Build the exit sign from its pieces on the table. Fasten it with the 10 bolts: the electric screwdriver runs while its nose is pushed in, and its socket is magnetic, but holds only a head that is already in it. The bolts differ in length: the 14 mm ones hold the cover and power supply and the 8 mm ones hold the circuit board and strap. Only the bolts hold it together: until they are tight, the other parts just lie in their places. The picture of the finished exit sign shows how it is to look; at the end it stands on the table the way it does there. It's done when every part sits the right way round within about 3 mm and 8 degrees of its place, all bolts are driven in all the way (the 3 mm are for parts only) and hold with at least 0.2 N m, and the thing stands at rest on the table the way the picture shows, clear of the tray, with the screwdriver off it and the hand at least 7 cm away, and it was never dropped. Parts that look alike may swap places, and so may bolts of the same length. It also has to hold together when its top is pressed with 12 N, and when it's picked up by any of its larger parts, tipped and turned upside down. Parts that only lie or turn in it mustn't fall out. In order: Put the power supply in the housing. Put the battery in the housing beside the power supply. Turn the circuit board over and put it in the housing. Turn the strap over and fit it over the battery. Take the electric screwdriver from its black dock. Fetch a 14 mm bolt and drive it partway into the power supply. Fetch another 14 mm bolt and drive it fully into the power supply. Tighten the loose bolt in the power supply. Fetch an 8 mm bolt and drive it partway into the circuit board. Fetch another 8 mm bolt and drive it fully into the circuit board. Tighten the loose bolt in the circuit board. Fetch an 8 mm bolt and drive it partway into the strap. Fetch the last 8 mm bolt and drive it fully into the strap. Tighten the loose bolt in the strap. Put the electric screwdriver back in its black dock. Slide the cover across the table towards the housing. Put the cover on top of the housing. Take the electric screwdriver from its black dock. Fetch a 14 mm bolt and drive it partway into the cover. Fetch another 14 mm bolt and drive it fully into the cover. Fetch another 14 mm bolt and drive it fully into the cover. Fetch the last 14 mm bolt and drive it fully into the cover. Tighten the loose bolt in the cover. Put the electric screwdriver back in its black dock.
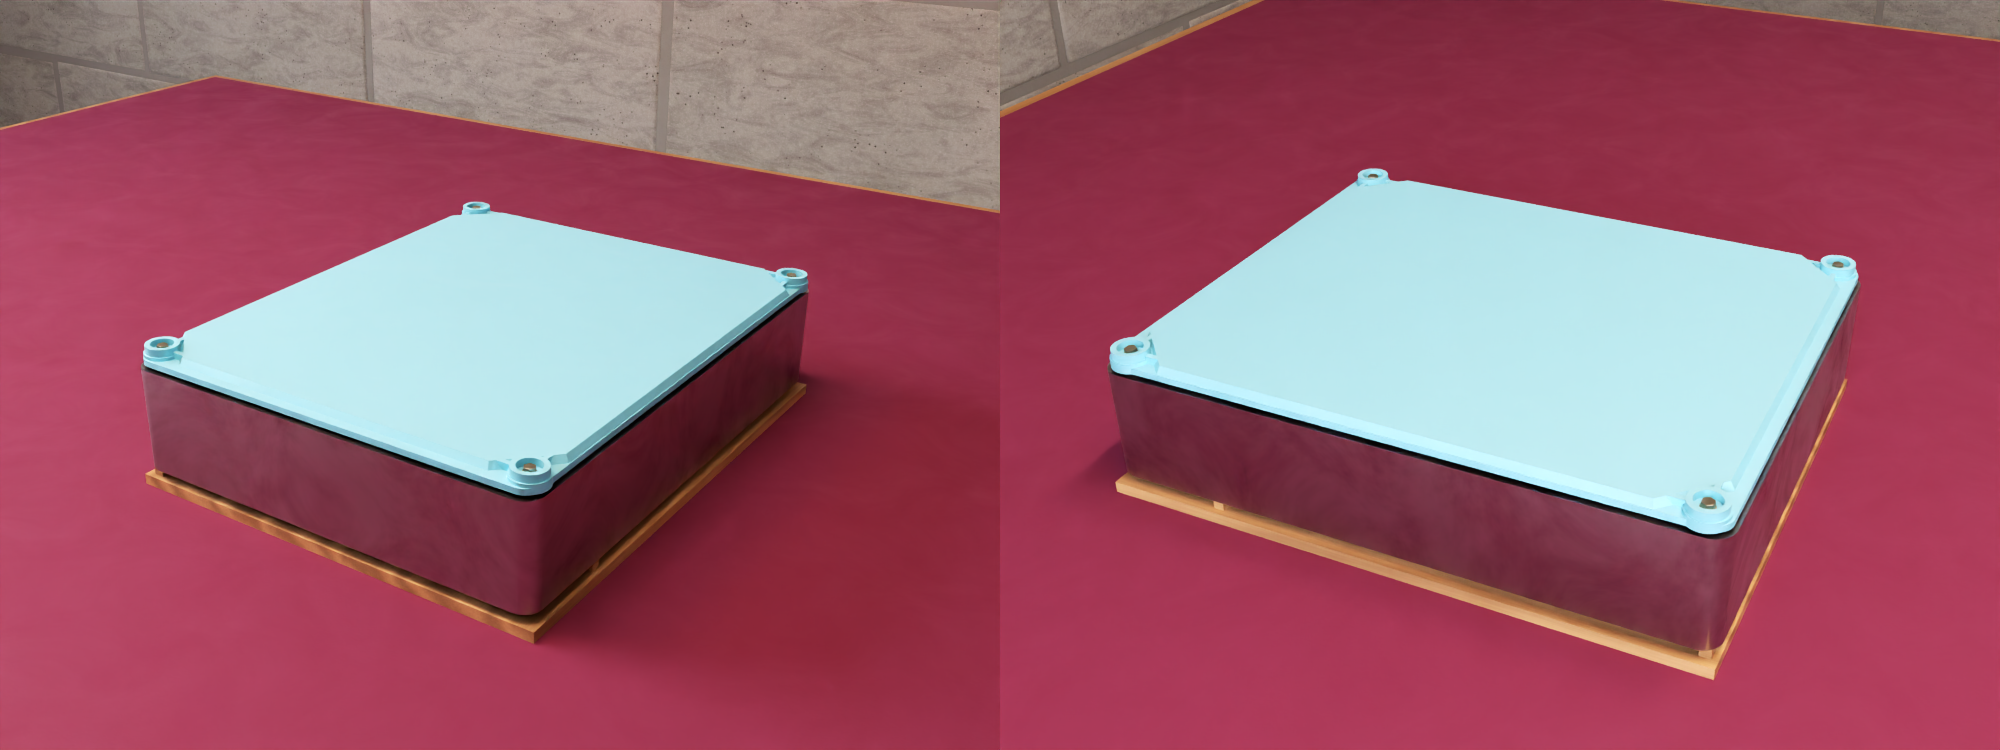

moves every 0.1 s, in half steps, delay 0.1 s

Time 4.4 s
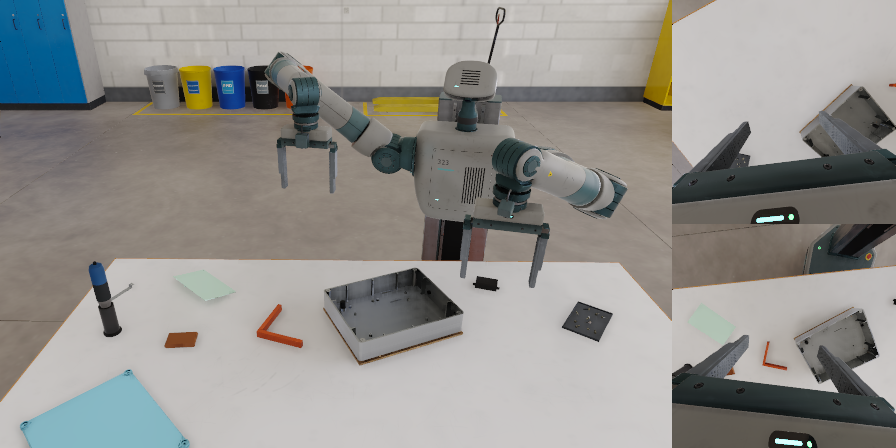C527 R480640572500600500596500474128e460576655 L584651474500600501404500527128e649619515

R503498503 L503498503
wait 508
R503496500
R503492500 L503492500
R503482500e501484493 L503484500
R503472503e500472494 L503472503
R503460503e500460494 L503462503e497464500
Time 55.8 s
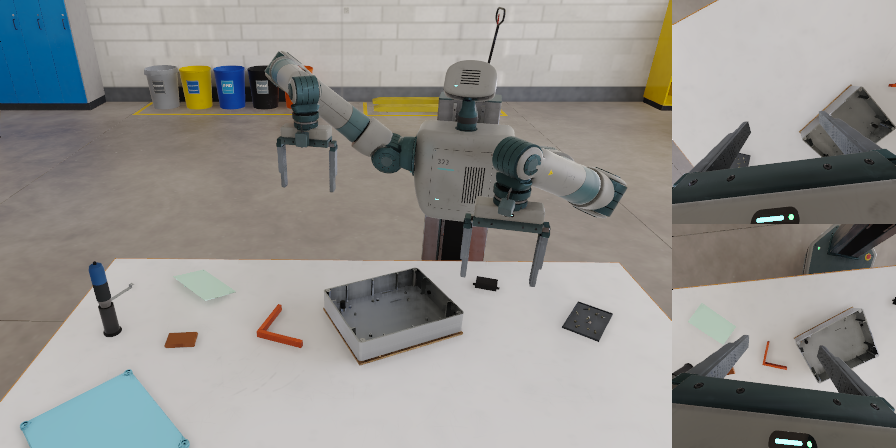C527 R480639572500600500596500474128e460575655 L584650473500600501404500527128e649618515

R503452503e500452494 L503452503e497456500
R503444503e499444493 L503444503e497446500
R503434500e499434493 L503434503e497436500
R503426503e499426493 L503426503e497428500
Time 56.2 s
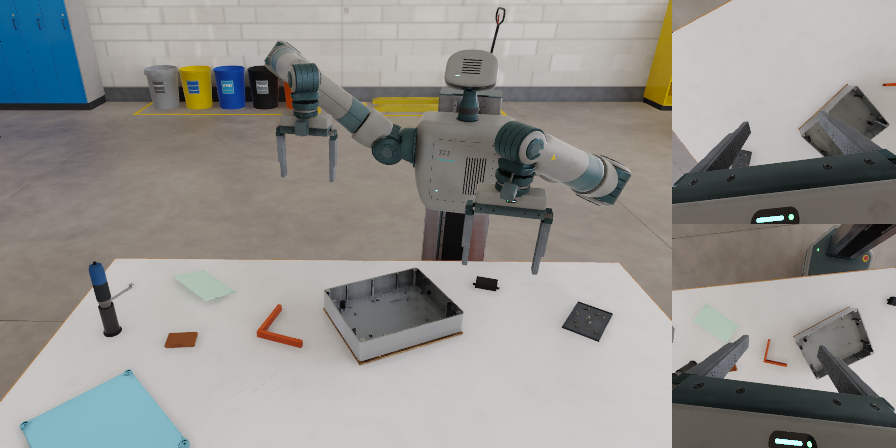C527 R480631572500600500596500474128e460568655 L584642474500600501404500527128e649611515

R503418503e499418493 L504418501e496422499
R503412503e496410493 L504412501e496416499
R503408503e493400493 L501408501e496410496
R504404501e489392492 L501404501e497406494
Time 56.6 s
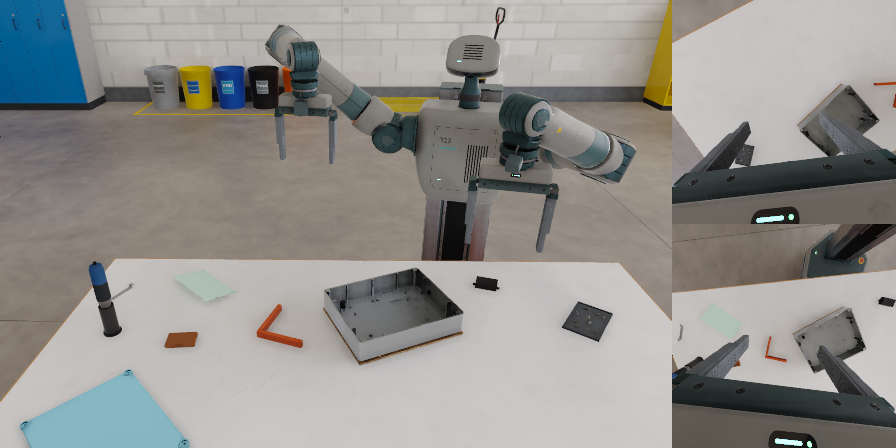C527 R480617572500600500596500474128e462556655 L584628474500600500404500527128e649598516

R504400501e483386492 L501402501e499404490
R501400501e477380489 L503400503e501402487
R501400501e470374490 L503400503e503402483
R503402503e465368490 L501400501e503402480
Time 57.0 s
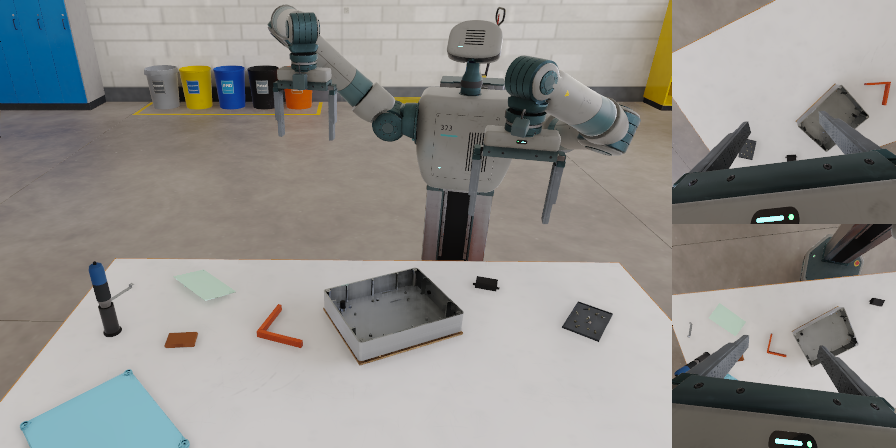C527 R480601572500600501596500474128e465543656 L584612474499600500404499527128e648582518

R503404503e457364489 L501404501e504404476
R504408501e452362489 L501408501e507406470
R504414501e446362489 L503412500e510410467
R503420503e442362488 L503418500e511416463
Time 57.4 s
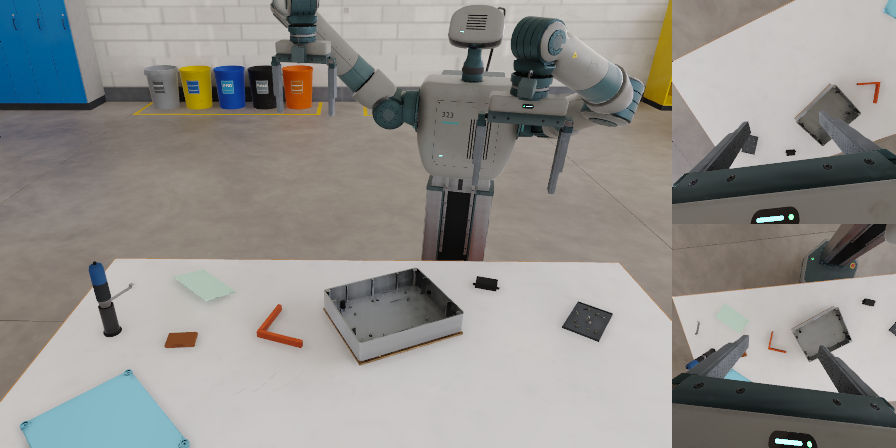C527 R480585572500600501596500474128e467530656 L584596474499600500404499527128e648566520

R503426503e438364489 L501426501e511422460
R503434503e435370489 L500434500e511430457
R503444503e433376491 L500442500e512438456
R503454503e432386489 L500452500e512448456
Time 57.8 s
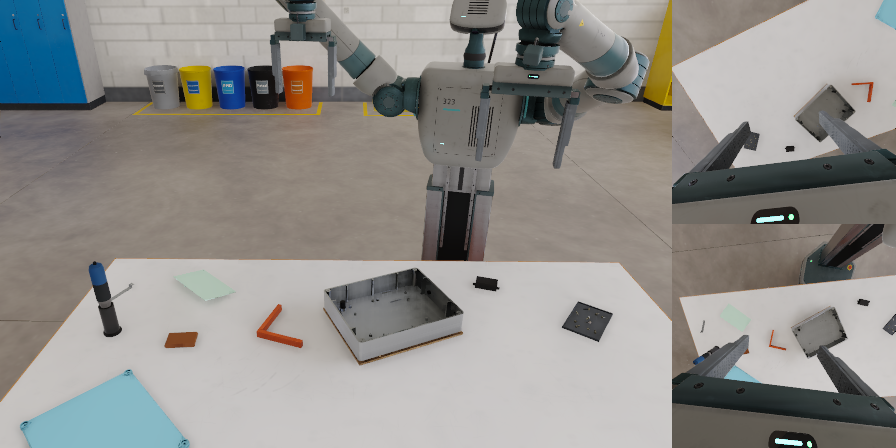C527 R480573572500600501596500474128e469518656 L584584474499600499404499527128e647554521

R503464503e435398489 L501464501e514458457
R504476501e436412488 L503476500e512470459
R503486503e441426489 L503486500e511482460
Re446440489 Le508492466
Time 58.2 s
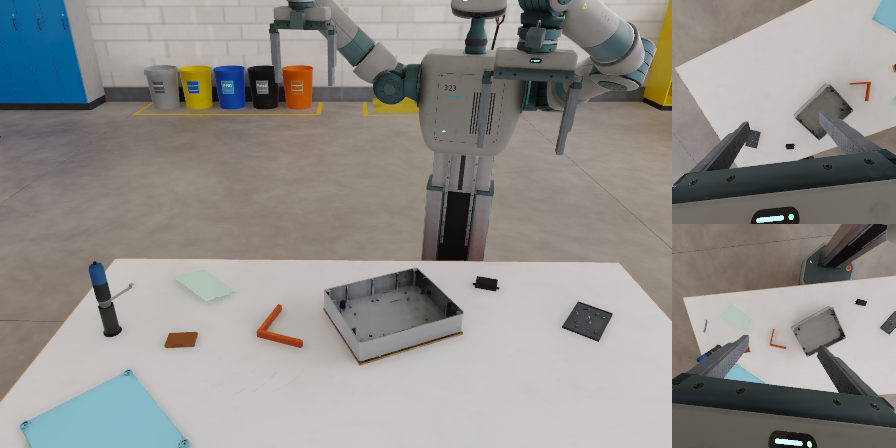C527 R480568572500600501596500473128e467510656 L584579474499600500404499527128e648547520

Re453452490 Le505496472
Re462464490 Le503498477
Re470474490
hold
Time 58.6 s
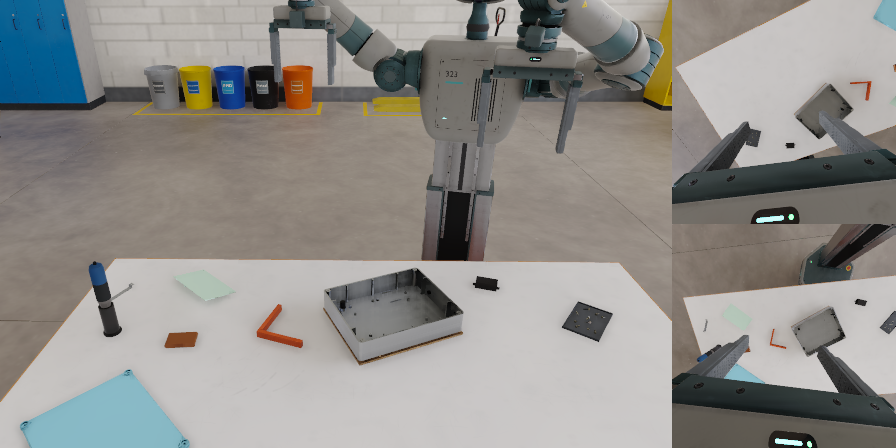C527 R480567572500600501596500474128e463505656 L584578473500600500404500527128e649546517

hold
hold
hold
L503496503
R504496501
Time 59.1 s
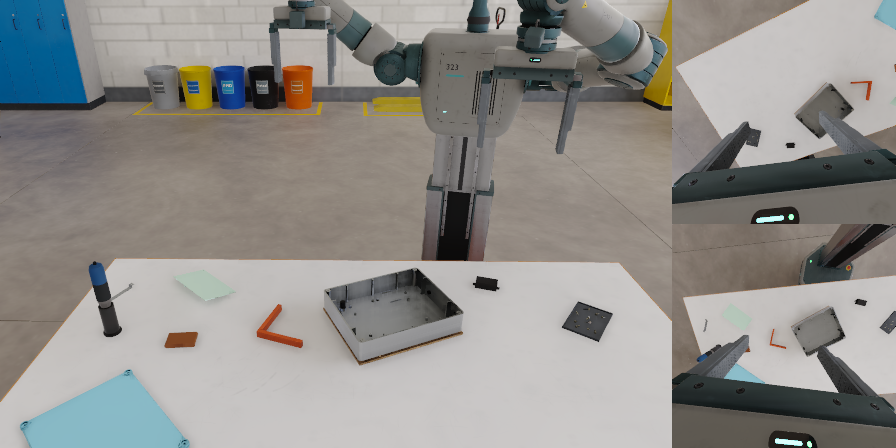C527 R480567572500600500596500474128e460503655 L584578473500600501404500527128e650545516

hold
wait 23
L504504504500500500460
L504522516500500500460e513510496
L504548527500500500460e534510494
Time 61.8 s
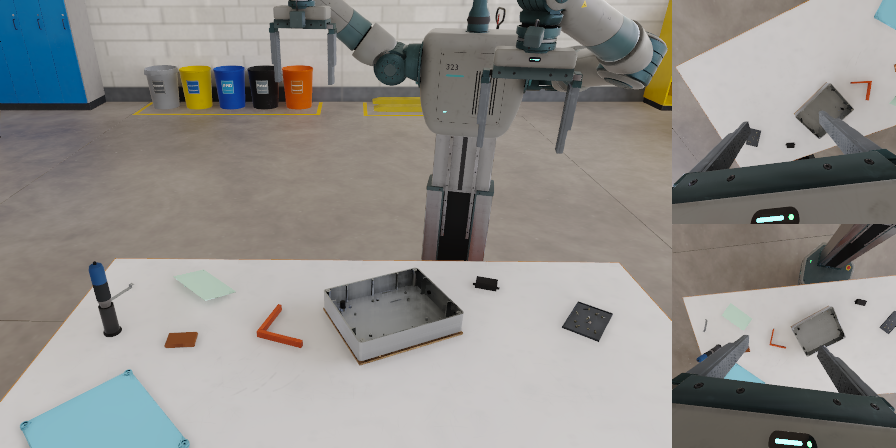C527 R480567572500600500596500474128e460503655 L584578473500600501404500527125e650545516

L505576541499502501488e551508494
L506596551e558504498
L506604559501502501500e554512497
L508604564
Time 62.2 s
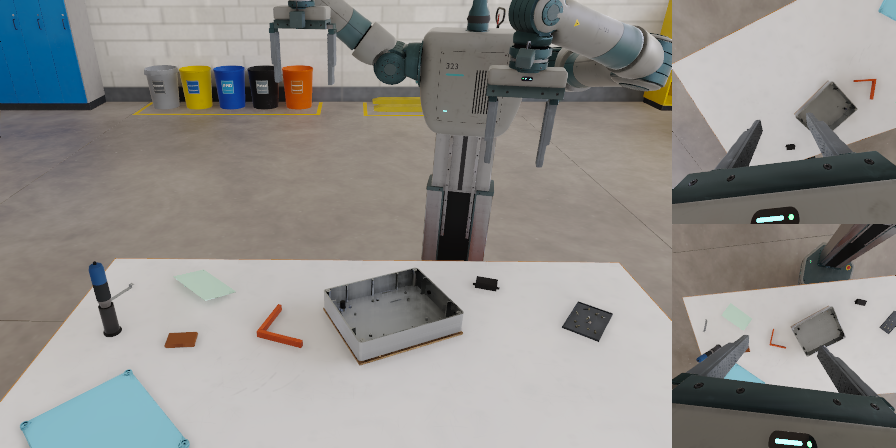C527 R480568572500600500596500474128e460503655 L584589479500600499404501528082e658546515

L508604566
L509606565
L508606564e528556494
L508606564501502501500
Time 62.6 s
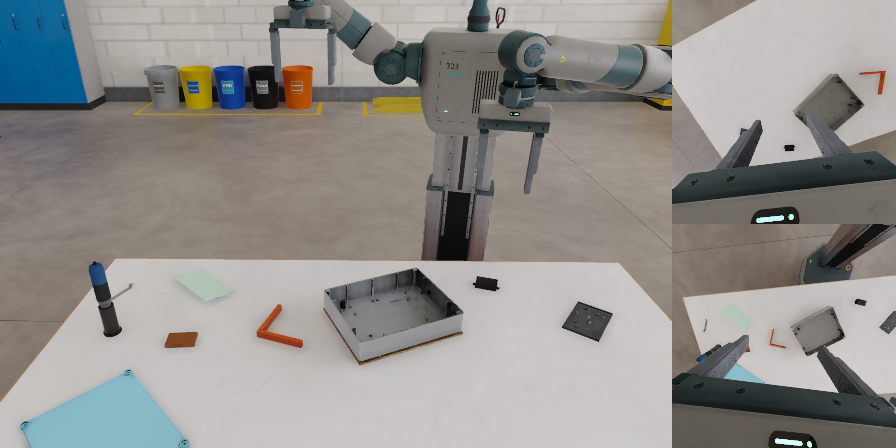C527 R480567572500600500596500474128e460503655 L585607489500600500404500528082e666553514

L506606562
L503608562
L505608561
L509608565
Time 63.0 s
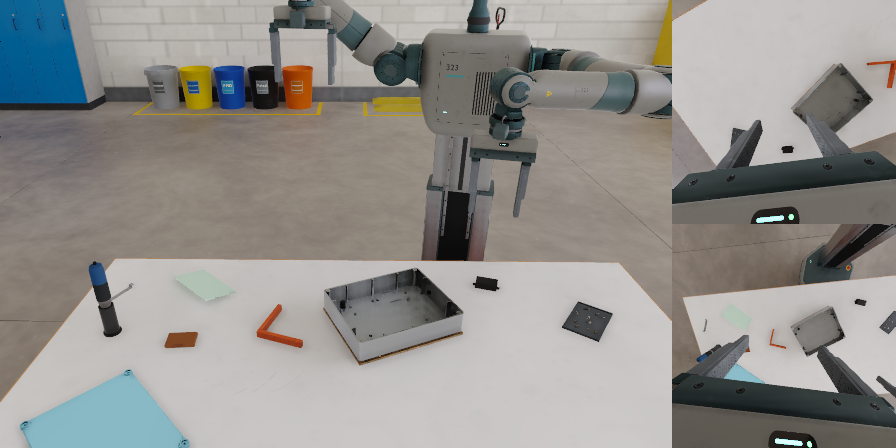C527 R480567572500600500596500474128e460503655 L585626499500600500404500529082e670562513

L516598572500502500500e516572501
L522590580
L530582586
L535576587501502501500
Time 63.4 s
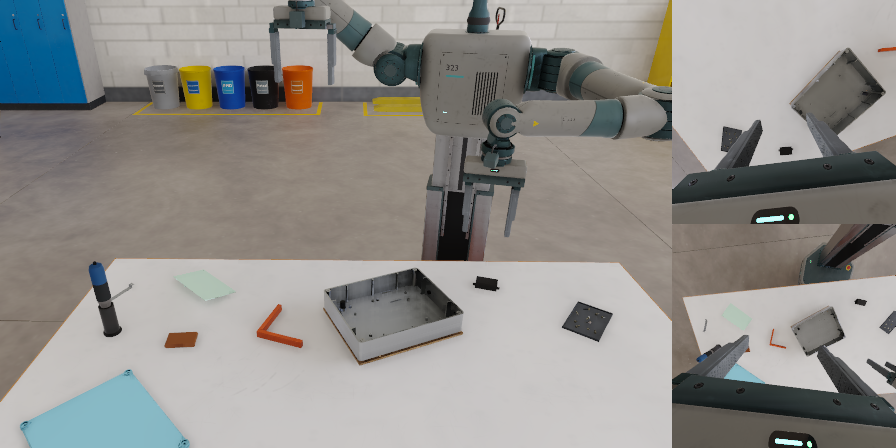C527 R480567572500600500596500474128e460503655 L587643511500600500404500529082e672574513

L537574590
L536574592
L537576593
L537576593501502499500e514552511
